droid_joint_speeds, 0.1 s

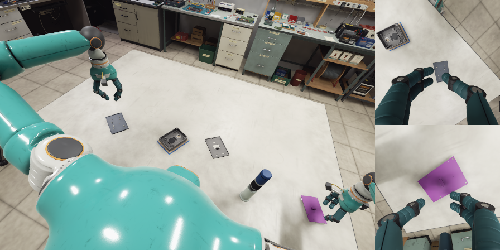R joints 29 82 -25 80 84 -84 16, 392 -574 832, -7 -2 -100, 97 -25 -7, 48, tips 0 -33 145, 12 32 147, -12 32 146. L joints 78 104 -56 111 107 -92 -21, 380 420 1052, 0 0 -100, -64 77 0, 16, tips 0 17 145, 12 -16 147, -12 -16 147. Torso joints 468. Base. Camera -32 -62 1530, 64 20 -74, 38 -92 8

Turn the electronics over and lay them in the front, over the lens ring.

[0.50, -0.26, -0.22, -0.24, -0.21, -0.28, -1.08, 0.62, 0.000, 0.000, 0.000, 0.000, 0.000, 0.000, 0.000, 0.000, 0.000, 0.00, 0.00, 0.00, 0.00, 0.00, 0.00, 0.00, 0.88, 0.000, 0.000, 0.000, 0.000, 0.000, 0.000, 0.000, 0.000, 0.000, 0.000, 0.000, 0.000, 0.00]
